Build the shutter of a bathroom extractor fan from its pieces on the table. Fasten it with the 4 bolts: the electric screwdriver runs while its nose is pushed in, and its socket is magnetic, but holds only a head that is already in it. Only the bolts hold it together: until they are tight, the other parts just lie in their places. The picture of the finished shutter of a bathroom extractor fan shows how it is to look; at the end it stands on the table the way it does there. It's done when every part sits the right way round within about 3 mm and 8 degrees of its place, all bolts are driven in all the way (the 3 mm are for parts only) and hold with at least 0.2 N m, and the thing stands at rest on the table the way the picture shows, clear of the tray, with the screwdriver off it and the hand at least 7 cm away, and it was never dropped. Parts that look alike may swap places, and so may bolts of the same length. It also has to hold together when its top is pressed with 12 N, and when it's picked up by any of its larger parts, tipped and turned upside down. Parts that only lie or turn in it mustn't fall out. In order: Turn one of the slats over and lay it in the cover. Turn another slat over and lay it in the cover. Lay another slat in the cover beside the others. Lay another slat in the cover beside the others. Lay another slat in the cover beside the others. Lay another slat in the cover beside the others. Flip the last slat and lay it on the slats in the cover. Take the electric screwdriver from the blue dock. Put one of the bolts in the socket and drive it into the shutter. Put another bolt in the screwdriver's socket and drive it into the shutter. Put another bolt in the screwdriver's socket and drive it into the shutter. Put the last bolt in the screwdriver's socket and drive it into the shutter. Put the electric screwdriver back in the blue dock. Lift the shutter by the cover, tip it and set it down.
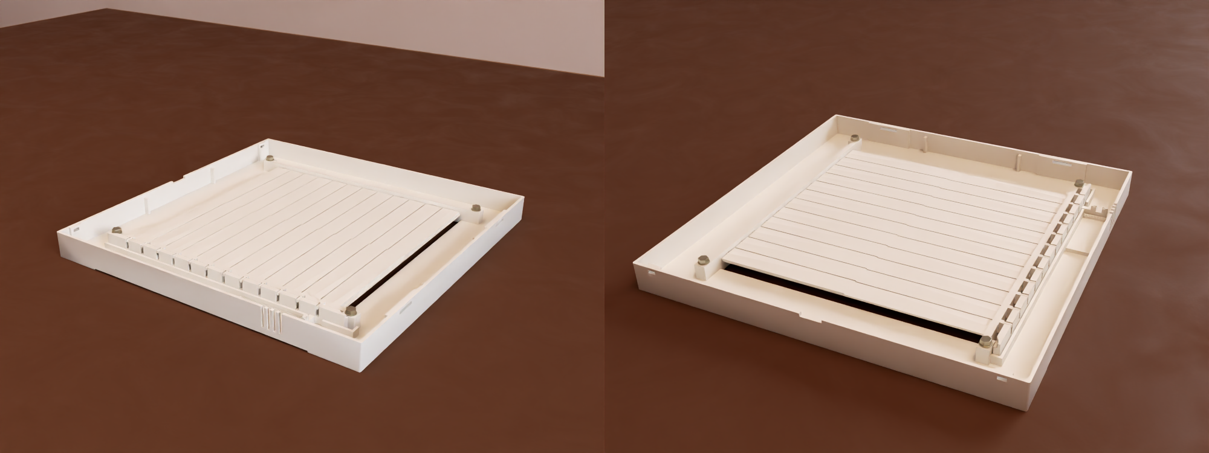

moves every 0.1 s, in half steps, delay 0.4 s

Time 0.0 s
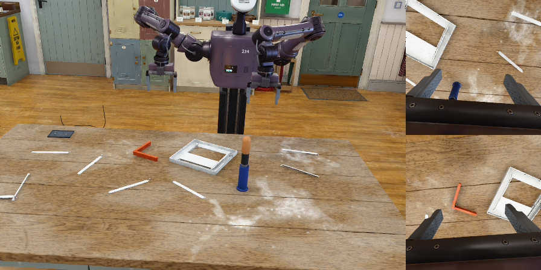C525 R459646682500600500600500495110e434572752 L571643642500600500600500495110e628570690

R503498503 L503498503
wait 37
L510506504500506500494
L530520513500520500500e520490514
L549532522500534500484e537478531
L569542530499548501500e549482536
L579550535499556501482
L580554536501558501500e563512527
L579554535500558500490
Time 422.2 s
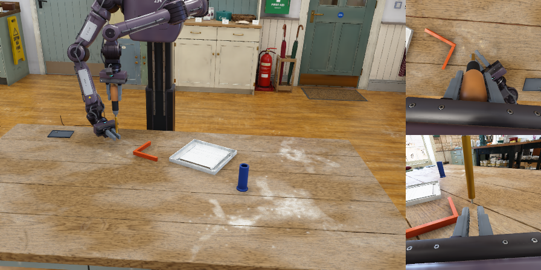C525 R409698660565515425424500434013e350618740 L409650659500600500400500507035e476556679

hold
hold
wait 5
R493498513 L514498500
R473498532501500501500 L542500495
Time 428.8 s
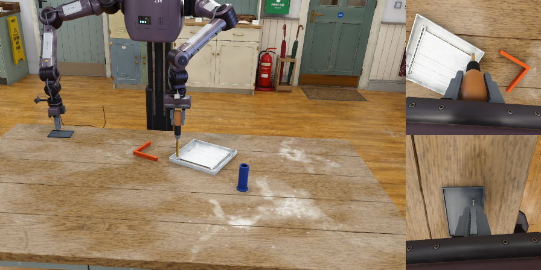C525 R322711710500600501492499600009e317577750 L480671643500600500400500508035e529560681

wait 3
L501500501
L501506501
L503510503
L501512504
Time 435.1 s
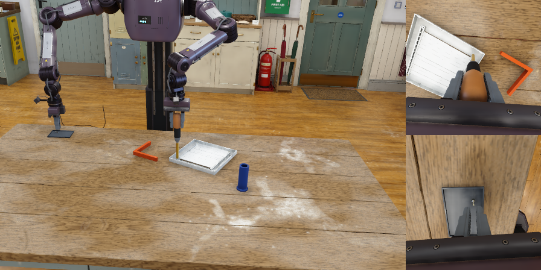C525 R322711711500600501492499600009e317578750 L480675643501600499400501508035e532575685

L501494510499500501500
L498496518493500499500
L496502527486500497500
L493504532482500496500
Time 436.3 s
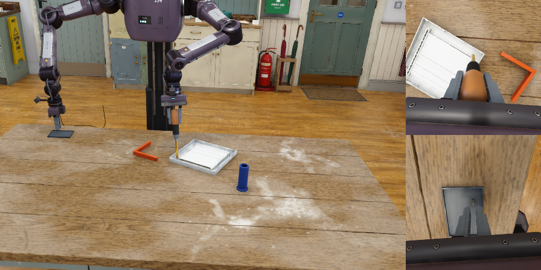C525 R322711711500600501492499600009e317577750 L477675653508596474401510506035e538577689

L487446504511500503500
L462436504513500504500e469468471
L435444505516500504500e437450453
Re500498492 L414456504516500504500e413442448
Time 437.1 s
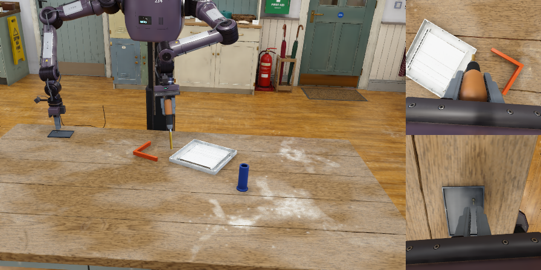C525 R322711710500600501492499600009e317578750 L467665661509594469401511505035e530574683

Re503502494 L405464501514500506500
L405470503514500506500e418496502
L405468503516500504500e415484508
Re500500497 L405464501514500506500e408464515
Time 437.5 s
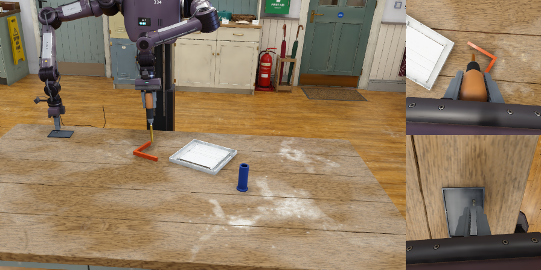C525 R322711710500600501492499600009e317577749 L445658661506598481400508506035e508560676

L419476504513500504500e416470521
L441490499508500506500
L467504501506500503500
hold
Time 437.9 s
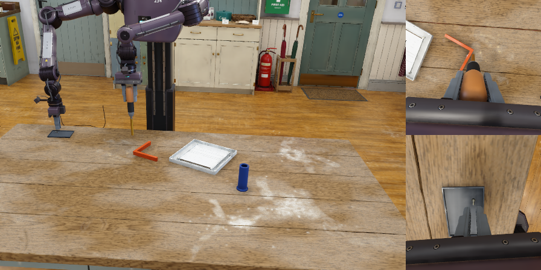C525 R322711710500600501492499600009e317577750 L423651660502600493400503507035e489556676

L503500503
hold
hold
hold
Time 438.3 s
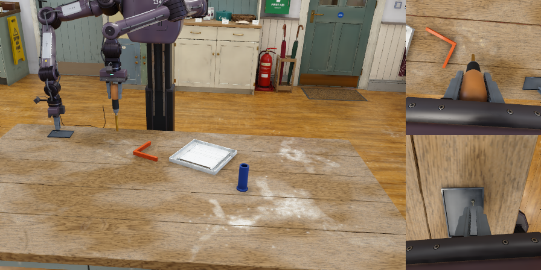C525 R322711711500600501492499600009e316577750 L408649660500600501400500507035e476553679

hold
hold
hold
L504496501
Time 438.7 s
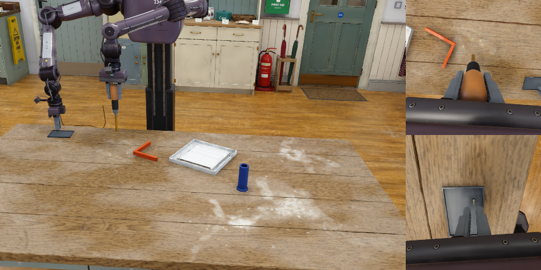C525 R322711710500600501492499600009e316577750 L408650660500600501400500507035e476553680

hold
hold
hold
hold
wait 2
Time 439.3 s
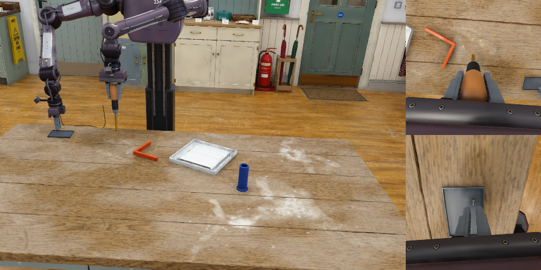C525 R322711710500600501492499600009e316577750 L408650660500600501400500507035e476553680

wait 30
R501502501
R500516503
R500526506
R501522504
R501512501
hold
hold
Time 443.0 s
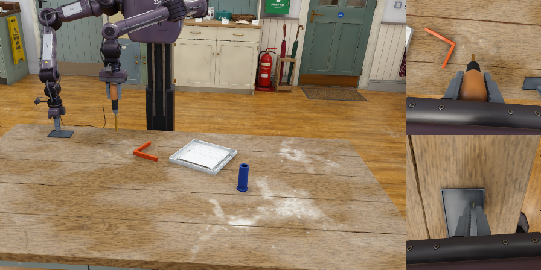C525 R322714711500600501492499600009e317579749 L408650660500600501400500507035e476553680

R501498501499500501503
R501498501499500501503
R503498503500500500503
R503498503500500500503
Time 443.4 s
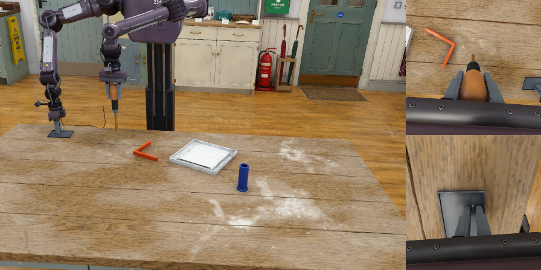C525 R322717711500600501492499600009e318581748 L408650660500600501400500507035e476553680

R501498501500500500495
hold
hold
hold
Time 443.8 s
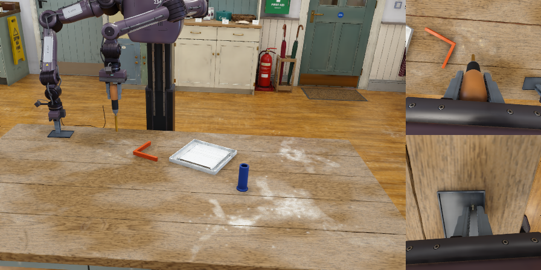C525 R322717711500600501492499600012e318581748 L408650660500600501400500507035e476553680

hold
R499498501
R496498501
R496500501
R499502501
hold
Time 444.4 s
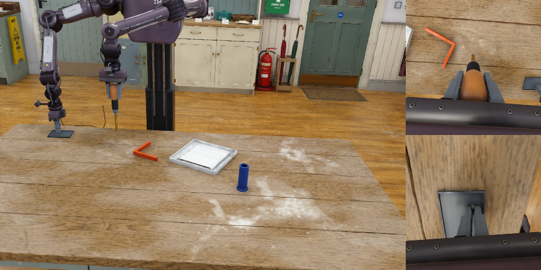C525 R322717711500600501492499600004e318581748 L408650660500600501400500507035e476553680

hold
R501502501500500500495
hold
hold
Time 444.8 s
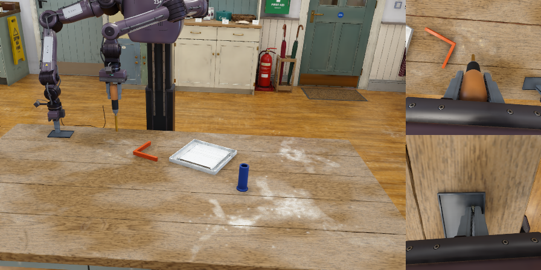C525 R321717711500600501492499600004e318581748 L409650660500600501400500507035e476553680

hold
R500502503
hold
hold
hold
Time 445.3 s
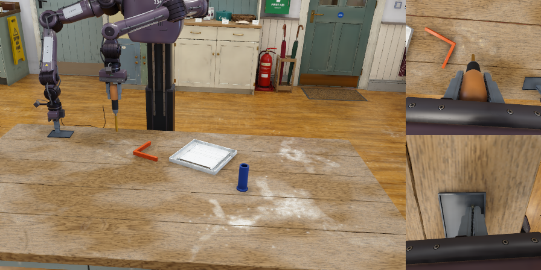C525 R321717710500600500492500600002e318581748 L408650660500600501400500507035e475553680

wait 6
R500500503
R500476503
R503448500499498501500
R517438486493478499500
R530446471486456497500
R540464455480440497500
R544484448476432498500
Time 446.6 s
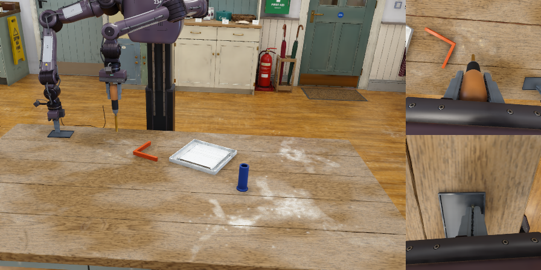C525 R321715710500600501492499600002e317580749 L408650660500600501400500507035e475553680

R544494445473430501500
R544494445473428504500
R546492447472430508500
R544490448470432510500
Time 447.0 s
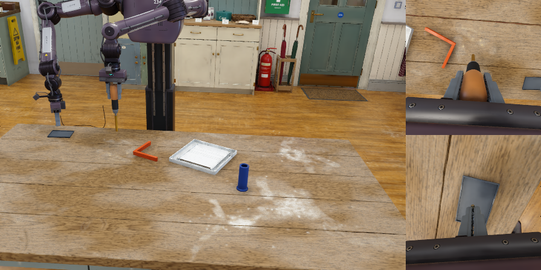C525 R326704704503600491463509593002e315572753 L408650660500600501400500507035e476553680

R544490448469432514500
R546488447466432517500
R553488448463434517500
R560490452462436515500e507518479
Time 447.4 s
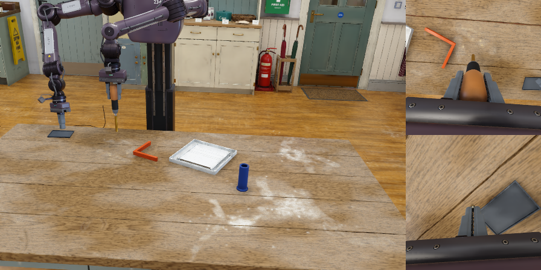C525 R336703691510596475421523556002e315574751 L408650660500600501400500507035e476553680

R571492458457442511500
R584490463452446505500
R598494477448454495500
R609494485444462485500
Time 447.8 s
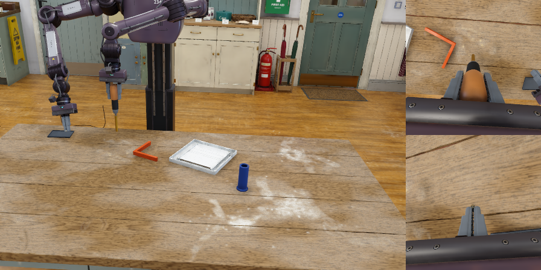C525 R346701679517589458402520503002e316577749 L408650660500600501400500507035e476553680

R615496497444472477500
R617494502446478471500
R613494501451482473500
R606494497456486476500
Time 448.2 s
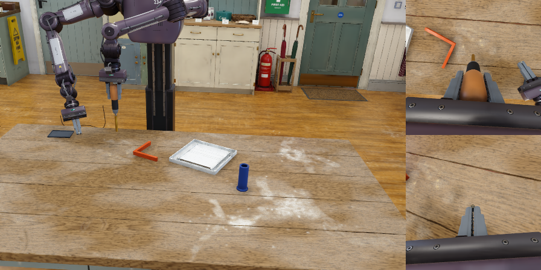C525 R364700670536571439410509458002e319584745 L408650660500600501400500507035e476553680

R589496482468490481500
R572498468480496489500
R554498461490498496500
R541500462
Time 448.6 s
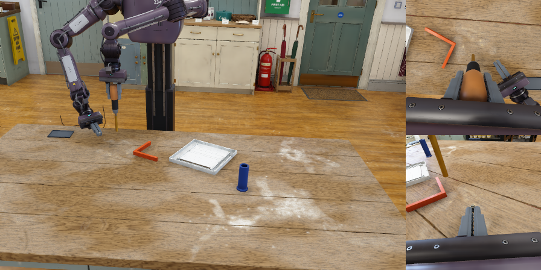C525 R389699669559533426421504439002e332605743 L408650660500600501400500507035e476553680

R523498475
R509498494
hold
hold
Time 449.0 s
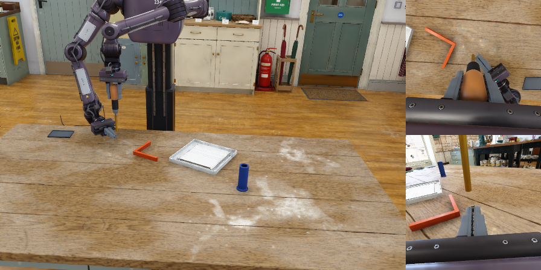C525 R406699663565514425424501434002e347618741 L409650660500600501400500507035e475553680

hold
hold
hold
hold
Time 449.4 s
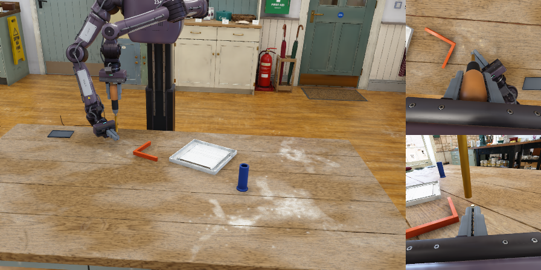C525 R409699660565514425425501434002e349618739 L408650660500600501400500507035e475553680

R501498501
hold
hold
hold
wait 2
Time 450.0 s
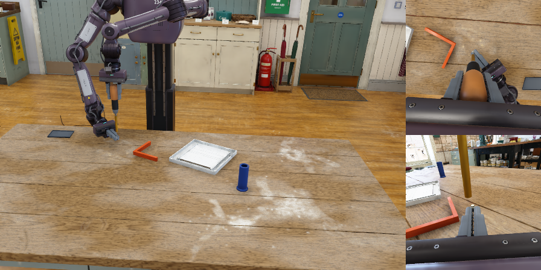C525 R409699660565514425425501434002e349618739 L408650660500600501400500507035e475553680

L503500500
L501508496
L501514493
L501512496
L503508500
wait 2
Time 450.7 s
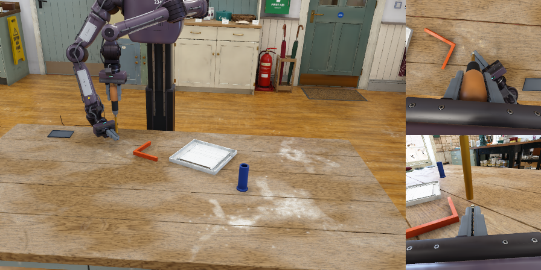C525 R409699660565514425425501434002e349618739 L408651659500600501400500507035e475554680

hold
hold
hold
hold
hold
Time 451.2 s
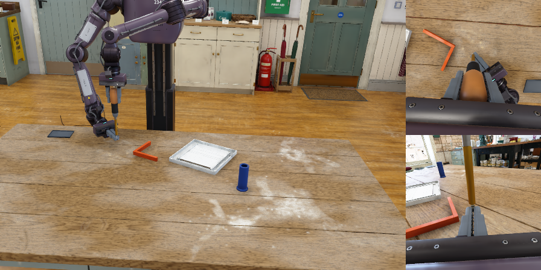C525 R409699660565514425425501434002e349618739 L408653659500600501400500507035e474556680

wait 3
L503500503
L503502503
hold
L504500504
hold
L503498503
L500498503
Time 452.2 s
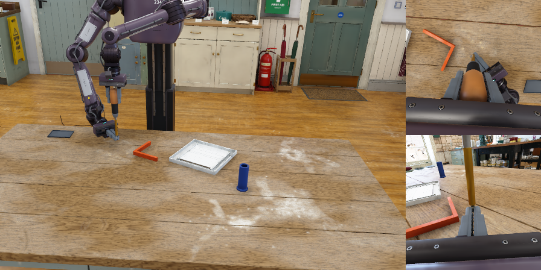C525 R409699660565514425425501434002e349618739 L408654658500600501400500507035e474556680

L500500503
L501500501
hold
L504498501
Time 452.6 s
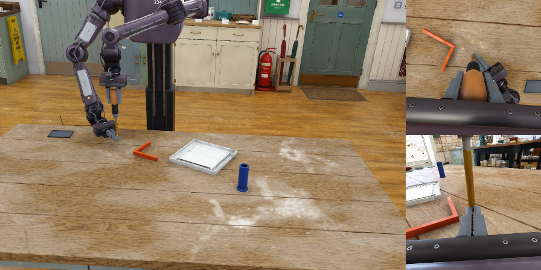C525 R409699660565514425425501434002e349618739 L408654659500600501400500507035e474556680

L504498501
L504500504
L503502506
L501502504
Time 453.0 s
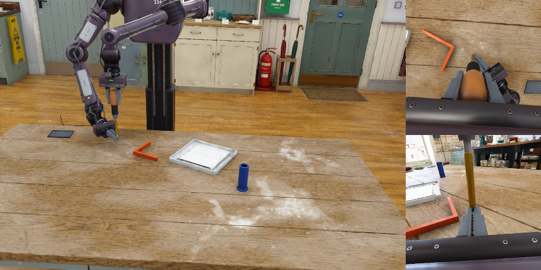C525 R408699660565514425424501434002e349618739 L408655658500600500400500507035e473557680

R501494501499500499500 L501504504
L503504503
L503504503
hold
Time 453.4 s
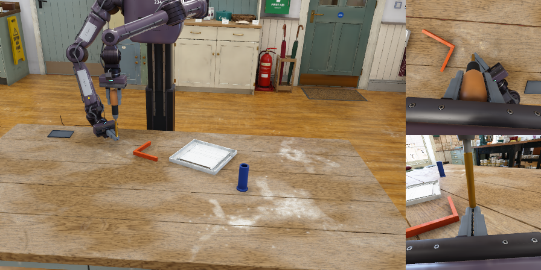C525 R409699660565515425425501434002e349618739 L408655659500600500400500507035e474557680

L503502503
L503498503
L503496503
L503496503
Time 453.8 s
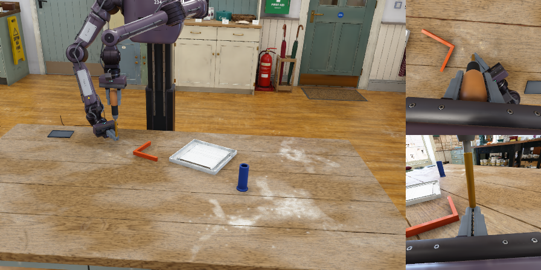C525 R408699660565515425425501434002e349618739 L408656659500600501400500507035e473557680

L503496503
hold
hold
hold
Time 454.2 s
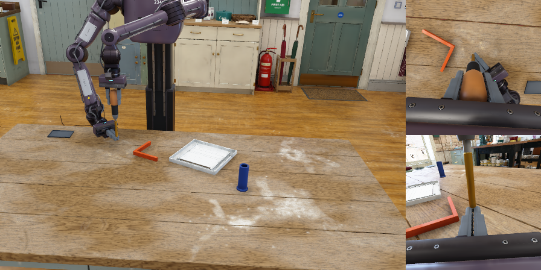C525 R409699660565515425425501434002e349618739 L408655658500600500400500507035e473557680

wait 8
R503496500499500499514 L503496503
R503498500500500500512
R503498503
hold
hold
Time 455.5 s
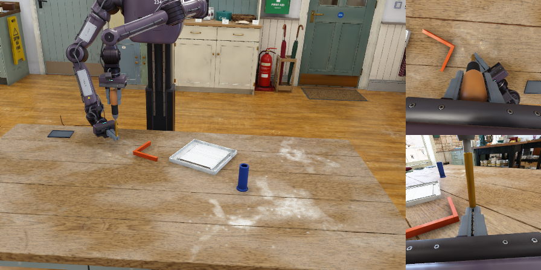C525 R409699660565514425425501434002e349619739 L408655658500600500400500507035e474557680

hold
hold
L503490503
L503480503
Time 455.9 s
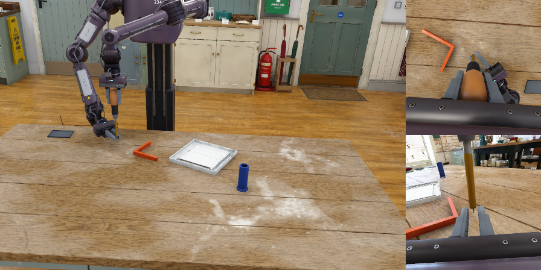C525 R409699660565514425425501434013e349618739 L408655659500600501400500507035e474557680

L503474503
L503472503
L503478503
hold
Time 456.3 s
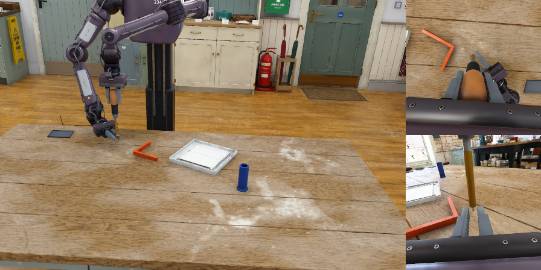C525 R409699660565514425425501434014e349618739 L408654659500600501400500507035e474557680

hold
hold
hold
hold
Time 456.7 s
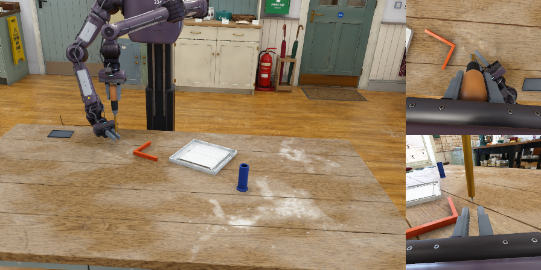C525 R409699660565514425425501434014e349618739 L408650659500600501400500507035e475554680

hold
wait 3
R501498501
hold
hold
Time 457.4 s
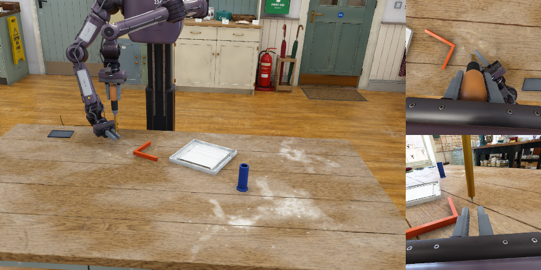C525 R409699660565514425425501434014e349618739 L408650659500600501400500507035e475554680

R493498513 L517496497
R474498534 L547498488
R449498548506502503500 L575500479
R427494546515504510500 L594502473
R412492533528508517500 L602504470
R401492513539512523500 L605504470e579488492
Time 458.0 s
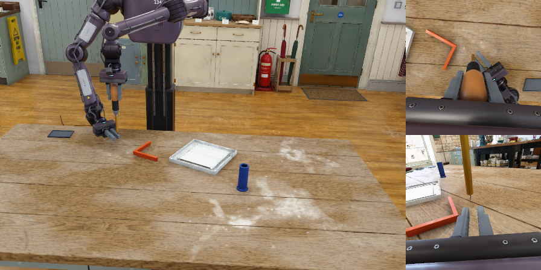C525 R407699662565514425425501434014e348618740 L410650658500600500400500507035e476554679

R397490503546516527500 L605504470
R397488501548520529500 L602506470
R401486502545522529500 L602506470
R404486502541522530500 L605504470499500499500
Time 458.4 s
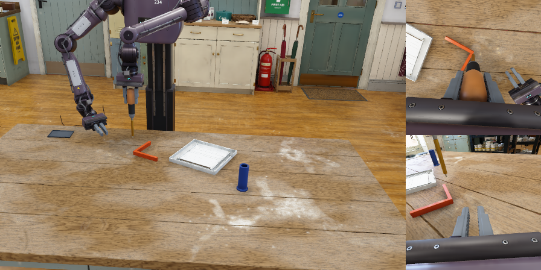C525 R389698670559533426421504439014e334607744 L431651651499600501400499507035e493553676

R415486502535518527500 L605504470
R434488501525516520500 L604504468e555492513
R458492500515510513500 L604504468
R483496500508504506500 L602504470
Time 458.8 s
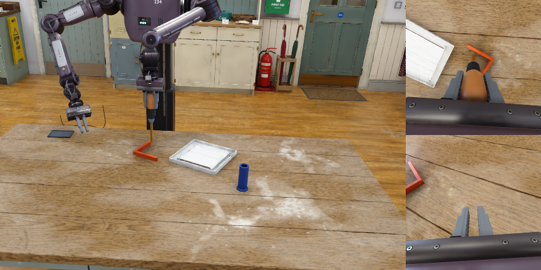C525 R366695670537568436411505454014e320585746 L454653644500600500400500507035e511551676

L603506471
L605506470
L604504468e538516516
L604506468
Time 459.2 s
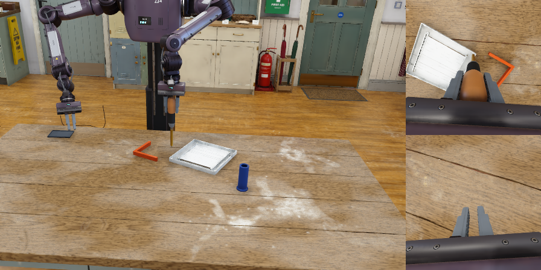C525 R353693669521582446407499463014e317576748 L477655637500600500400500507035e524549679

L599512470499500499500
L594516470e515526507
Re499502493 L577524478
L544538490
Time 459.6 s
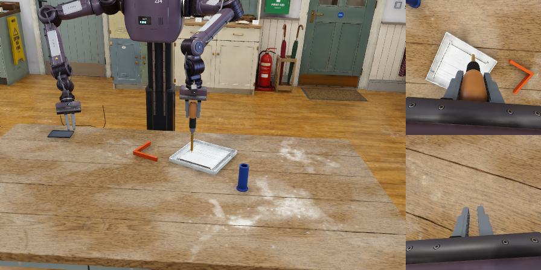C525 R353693669520582447407499464014e317576748 L499657629500600500400500507035e535551684

L516536496
L503520503
L499500504
hold
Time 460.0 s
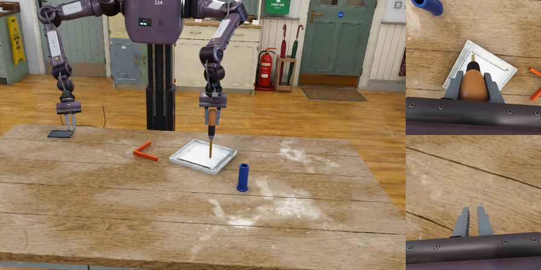C525 R353693669520582447407499463014e316576748 L518662623500600500400500507035e539556686

hold
hold
hold
hold
